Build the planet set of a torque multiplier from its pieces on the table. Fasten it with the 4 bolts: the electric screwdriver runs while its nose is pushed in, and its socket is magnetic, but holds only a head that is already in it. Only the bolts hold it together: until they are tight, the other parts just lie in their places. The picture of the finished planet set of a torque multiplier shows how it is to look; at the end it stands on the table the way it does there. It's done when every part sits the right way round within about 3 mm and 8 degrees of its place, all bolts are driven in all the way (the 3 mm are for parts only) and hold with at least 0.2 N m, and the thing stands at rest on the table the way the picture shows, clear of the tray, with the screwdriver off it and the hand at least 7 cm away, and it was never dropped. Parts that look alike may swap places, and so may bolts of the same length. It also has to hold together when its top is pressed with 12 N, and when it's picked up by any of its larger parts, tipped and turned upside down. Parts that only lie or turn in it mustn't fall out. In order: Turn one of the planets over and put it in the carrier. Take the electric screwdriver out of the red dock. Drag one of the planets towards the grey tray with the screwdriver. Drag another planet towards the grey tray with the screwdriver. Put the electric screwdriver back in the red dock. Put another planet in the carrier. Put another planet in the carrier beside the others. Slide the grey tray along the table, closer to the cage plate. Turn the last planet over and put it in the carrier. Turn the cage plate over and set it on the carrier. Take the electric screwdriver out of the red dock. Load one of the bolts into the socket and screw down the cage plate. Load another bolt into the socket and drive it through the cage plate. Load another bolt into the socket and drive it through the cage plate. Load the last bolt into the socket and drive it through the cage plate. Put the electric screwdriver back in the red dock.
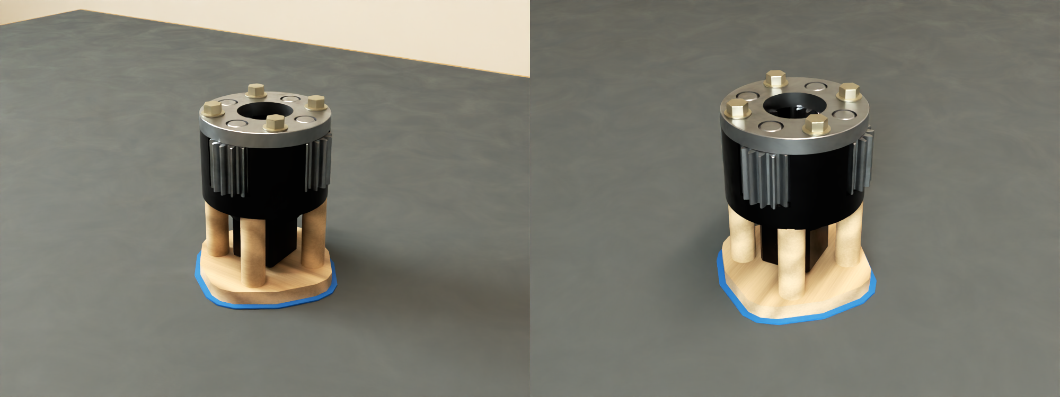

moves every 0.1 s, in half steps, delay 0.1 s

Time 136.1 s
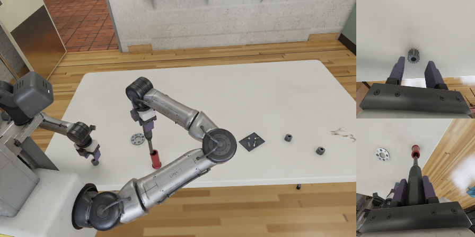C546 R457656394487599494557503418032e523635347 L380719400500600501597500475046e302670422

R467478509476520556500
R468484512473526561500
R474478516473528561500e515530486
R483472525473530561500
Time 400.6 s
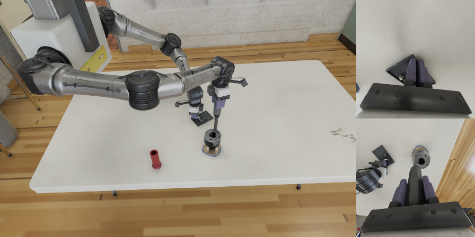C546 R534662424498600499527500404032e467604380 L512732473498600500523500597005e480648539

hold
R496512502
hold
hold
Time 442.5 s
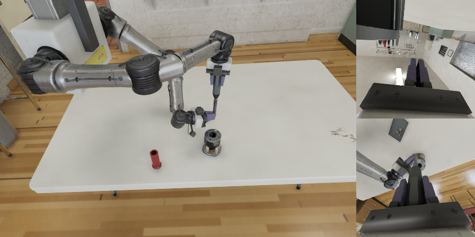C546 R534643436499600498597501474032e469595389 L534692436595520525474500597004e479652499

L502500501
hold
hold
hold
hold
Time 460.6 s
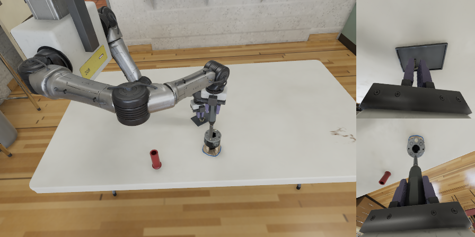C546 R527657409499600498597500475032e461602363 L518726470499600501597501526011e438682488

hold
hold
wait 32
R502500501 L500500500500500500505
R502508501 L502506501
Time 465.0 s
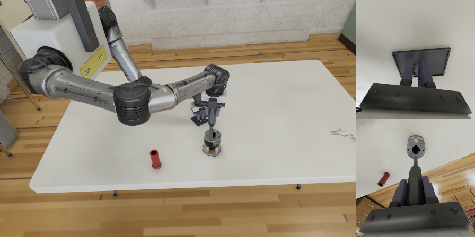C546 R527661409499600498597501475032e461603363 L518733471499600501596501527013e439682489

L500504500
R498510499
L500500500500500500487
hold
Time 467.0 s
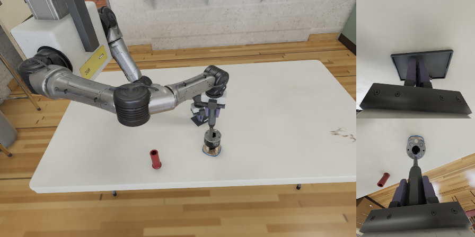C546 R527662409499600498597501475032e461603363 L518733471499600501596501527005e439682489

R498510499
hold
hold
hold
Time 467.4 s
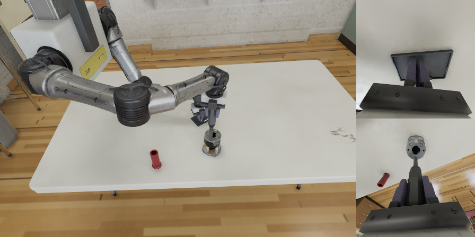C546 R527663409499600498597501475032e461604364 L518733471499600501596501527005e439682489

hold
hold
hold
R498508499
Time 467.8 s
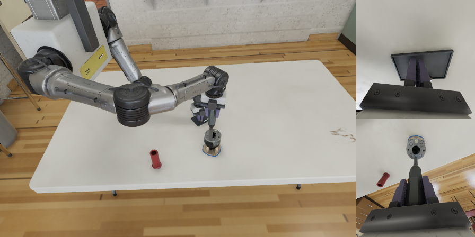C546 R527663409499600498597501475032e461604363 L518733471499600501596501527005e439682489

R498510499
hold
hold
hold
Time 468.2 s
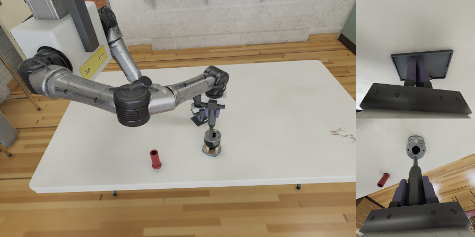C546 R527663409499600498597501475032e461604363 L518733471499600501596501527005e439682489

hold
R499510497
hold
hold
hold
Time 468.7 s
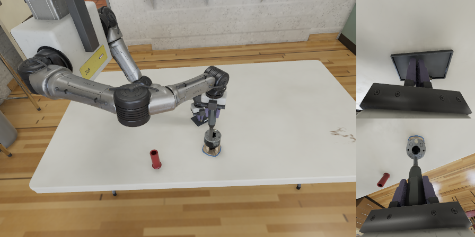C546 R527663409499600498597501475032e461604364 L518733471499600501596501527005e439682489

hold
hold
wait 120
R498498499 L501482496497498498500
R498484499 L501456488491496492500e489508509
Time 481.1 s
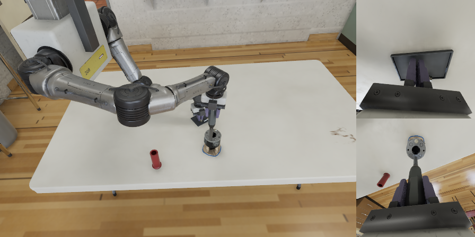C546 R527662409499600498597501475032e461603363 L518732471499600500596500527005e438682488

R499468509 L505440475477490480500e477518523
R500452524 L512436457462482467500e461522522
R501446542 L517438446449476458500e450522517
R500450546 L517440444443476456500e448520520
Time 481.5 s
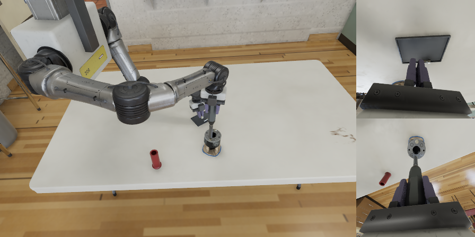C546 R527655412499600498597500475032e462599366 L520720464519597481592489537005e431686492

R498452549 L513446446440478460500e448520520
R500452553 L509448448438478463500e448518520
R505454554 L505446446435480463500
R506458552 L504442445435484463500e453510509
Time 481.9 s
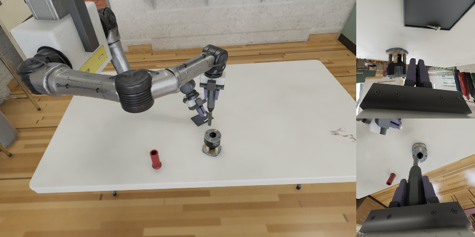C546 R527644425499600498597500475032e465594373 L523706451553566447579486560005e420690495

R503466546 L506440441436486466500e469510518
R502470540 L508440442436490469500
R500474532498500499500 L513448449451492476500
R500480522 L519462457470494487500
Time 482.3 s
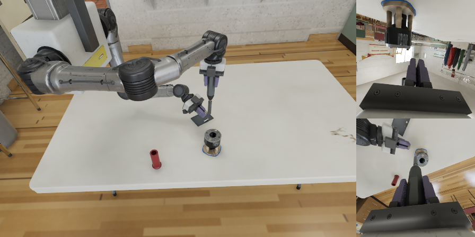C546 R527639433499600498597500475032e467591380 L524695440567529432572496569005e415691496

R501488513 L519476472487498494500
L511490488
L503498499498500499500
hold
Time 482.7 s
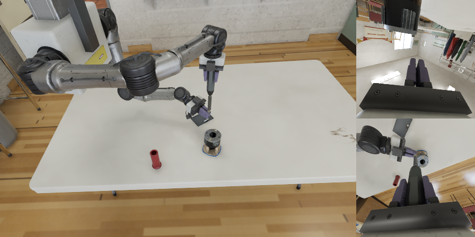C546 R527637435499600497597500475032e467590382 L527691435569520431571499571005e418690494

hold
hold
hold
hold
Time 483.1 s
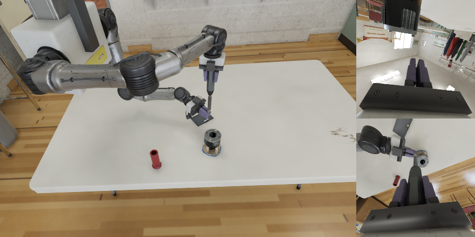C546 R527637435499600497597500475032e467590382 L527691436570520431571500571005e418690494

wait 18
R501504503
R499508504
R499510504
R501508503
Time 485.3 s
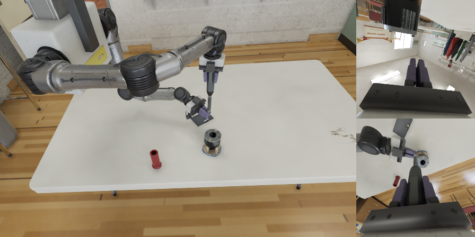C546 R527639436499600497597500475032e467591382 L527691436570520431571500571005e418690494

R502508501
R502508501
R500508500
R500508500
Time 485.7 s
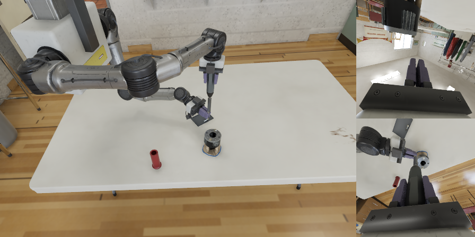C546 R527640436499600497597500475032e467592382 L527692436569520431571500571005e418690494

R500510500
R500510500
hold
hold
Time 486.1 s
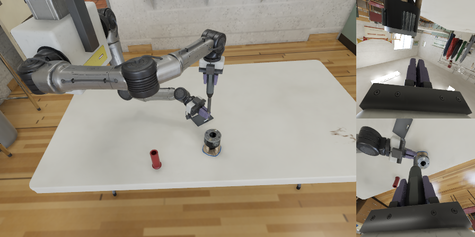C546 R527641436499600497597500475032e467593382 L527692436569520431571500571005e418690494

R501506498 L500494500
hold
hold
hold
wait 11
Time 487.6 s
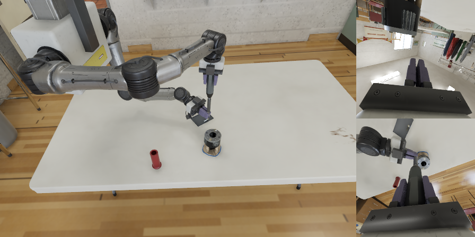C546 R527641436498600498597501475032e467593382 L527691436569520431571500571005e418690494

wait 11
L500498500498500499517
hold
hold
hold
hold
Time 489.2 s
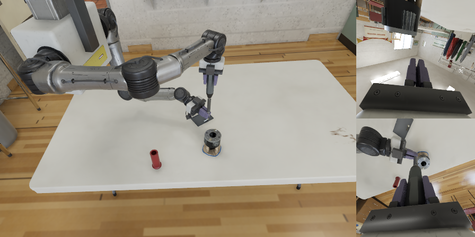C546 R527642436499600497597500475032e467594382 L527691435570520431571500571013e418690494

hold
R500496500 L498502503503500499500
R500492500 L486504517507502497500
R501490498 L476504532516506491500
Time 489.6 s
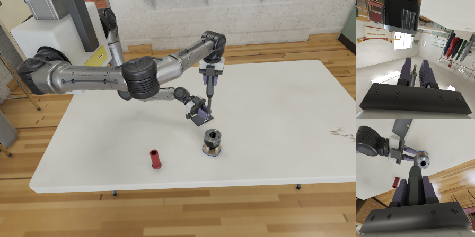C546 R527642436499600497597500475032e467593382 L525691438569521431571496570022e416691495

R500492500 L478512533535512480500
L488518525553518471503e513508559
R501492498 L497518519560522468500
R499492497 L498518518560524468500
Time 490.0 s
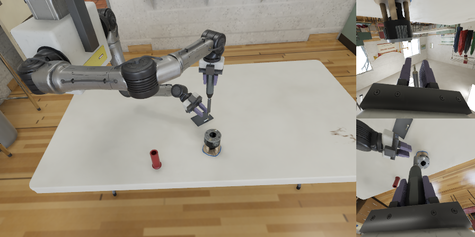C546 R527641436499600497597500475032e467593382 L522695443566532432575462554025e418692507

R496498495 L499518516560528468494
R492506490 L500520514560530468500e546492567
R492508487499500497500 L502520516557532469500
R490508486 L500520514556536470496
